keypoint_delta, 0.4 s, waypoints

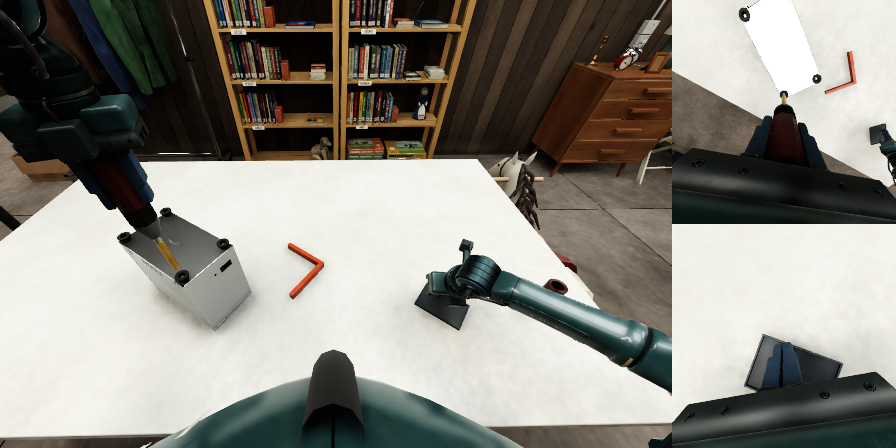R 267 583 369, 4 91 42, 100 0 -9, 1. L -288 217 288, 0 100 0, 94 0 34, 34. Base. Camera 602, 0 69 73, 100 0 0

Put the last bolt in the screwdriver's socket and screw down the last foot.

R500498499504500500495500500 L502498499468500490532500513 B500500500
